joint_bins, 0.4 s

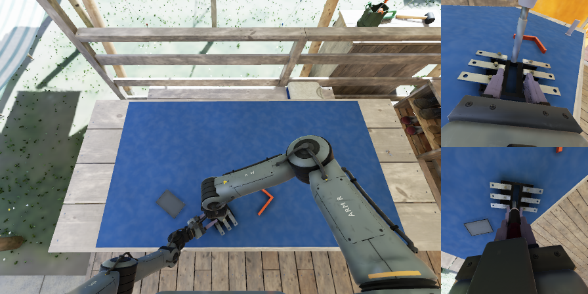R joints 68 0 -122 98 -61 -26 -134, 250 17 243, 0 0 -100, -63 -78 1, 27. L joints 3 14 -94 33 42 35 -134, 222 46 59, 52 -78 -36, -83 -56 1, 45. Torso joints 718. Base. Head 0 68. Camera 217 0 1066, 37 0 -93, 0 -100 0

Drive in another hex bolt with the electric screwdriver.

126 109 133 97 127 141 119 23 128 128 128 128 128 128 128 121 128 128 128 128 128 128
